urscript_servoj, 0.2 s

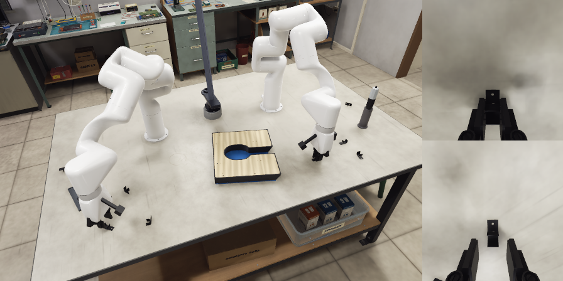R joints 9 39 -44 105 34 51 -105, 548 -603 59, -1 0 -100, 81 -59 -1, 34. L joints 25 20 -23 131 14 32 -102, 517 321 27, -1 0 -100, -100 4 1, 16. Camera 1276 -384 923, -74 21 -64, 32 95 -6
servoj([0.1517, 0.6721, -0.7620, 1.8283, 0.5868, 0.8842, -1.8283]) # right
rq_move(157) # right
servoj([0.4279, 0.3468, -0.3961, 2.2822, 0.2508, 0.5598, -1.7733]) # left
rq_move(210) # left

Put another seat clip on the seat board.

servoj([0.4411, 0.3100, -0.4093, 2.2869, 0.2215, 0.5884, -1.7528]) # left
rq_move(228) # left
